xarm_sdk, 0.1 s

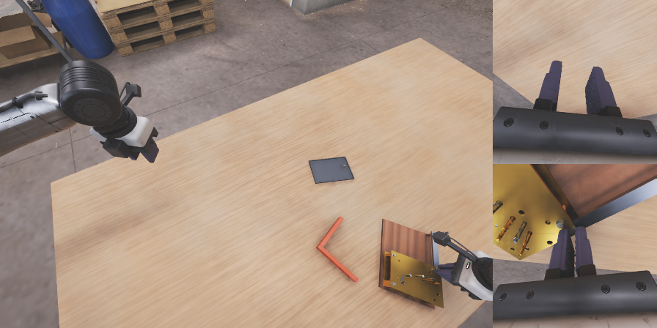R 224 -553 54, -2 -1 -100, 77 -64 0, 6. L 451 249 274, 0 0 -100, -12 -99 -1, 32. Base. Head 2 62. Camera 224 1 661, 47 1 -88, 3 -100 0
right.set_servo_cartesian([224.4, -552.7, 54.2, -179.8, 1.3, 50.4])
right.set_gripper_position(58)
left.set_servo_cartesian([451.0, 248.7, 274.2, -179.7, -0.2, -7.0])
left.set_gripper_position(291)
base.move(0.0, 0.0, 0.0)
head.move(2.0, 62.1)

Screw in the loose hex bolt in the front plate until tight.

right.set_servo_cartesian([224.1, -552.1, 38.3, -179.8, 2.6, 50.1])
right.set_gripper_position(4)
left.set_servo_cartesian([451.2, 250.6, 274.9, -179.6, -0.1, -7.0])
head.move(1.8, 62.0)
